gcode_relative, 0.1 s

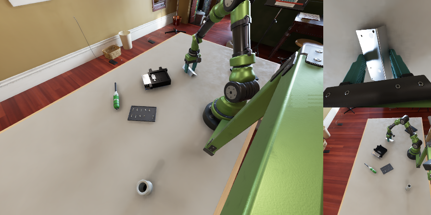R 343 -252 12, 0 0 -100, 46 89 0, 53. Camera 28 444 537, 38 -45 -81, -76 -65 0

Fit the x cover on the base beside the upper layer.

G91 G1 X0.0 Y0.0 Z0.0 A0.1 B0.0 C-0.5 S51.2
